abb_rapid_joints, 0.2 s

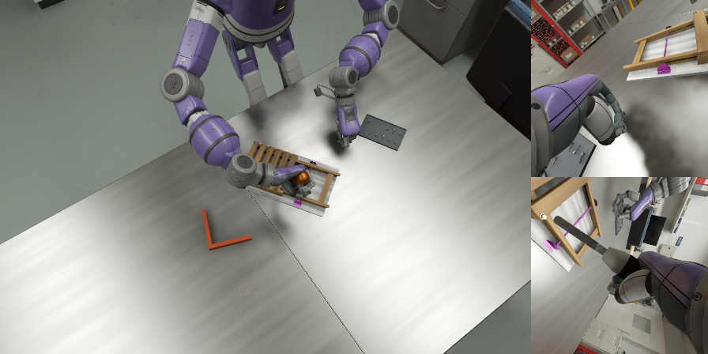R joints 57 52 -37 73 -55 50 26, 608 -280 151, 87 23 -45, -28 96 -6, 0, tips 35 62 103, 20 36 70, 5 35 69, -9 32 64. L joints 54 23 -69 102 4 -66 58, 452 -26 14, 5 -5 -100, -96 28 -7, 0, tips 18 -41 106, 19 -54 107, 7 -45 63, -10 -43 56. Torso joints 456. Base. Camera 899 -590 1100, -39 22 -89, 55 84 -3
T_ROB_R: MoveAbsJ [56.7,52.5,-37.0,72.6,-55.0,50.1,25.8], vmax, fine, tool0;
T_ROB_R: g_MoveTo 0.0;
T_ROB_R: Set_thumb [35.1,62.0,103.5];
T_ROB_R: Set_index [19.7,36.3,69.6];
T_ROB_R: Set_middle [5.1,35.2,68.9];
T_ROB_R: Set_ring [-8.8,31.7,64.4];
T_ROB_L: MoveAbsJ [54.3,22.8,-69.4,101.9,4.4,-66.2,58.4], vmax, fine, tool0;
T_ROB_L: g_MoveTo 0.0;
T_ROB_L: Set_thumb [18.3,-41.2,105.6];
T_ROB_L: Set_index [19.5,-53.7,107.4];
T_ROB_L: Set_middle [6.8,-44.6,63.2];
T_ROB_L: Set_ring [-10.0,-43.1,55.8];
Set_torso [456.4];
Set_base [0.0,0.0,0.0];

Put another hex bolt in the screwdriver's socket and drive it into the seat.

T_ROB_R: MoveAbsJ [56.9,52.7,-37.2,72.8,-55.2,50.2,26.4], vmax, fine, tool0;
T_ROB_R: Set_thumb [34.3,64.2,102.2];
T_ROB_R: Set_index [20.8,46.2,57.5];
T_ROB_R: Set_middle [4.8,45.3,58.0];
T_ROB_R: Set_ring [-10.2,42.8,51.4];
T_ROB_L: MoveAbsJ [54.3,22.8,-69.4,102.0,4.4,-66.3,58.4], vmax, fine, tool0;
T_ROB_L: Set_thumb [19.1,-45.8,103.2];
T_ROB_L: Set_index [20.2,-48.7,104.3];
T_ROB_L: Set_middle [6.7,-44.6,63.1];
T_ROB_L: Set_ring [-9.9,-43.3,56.4];
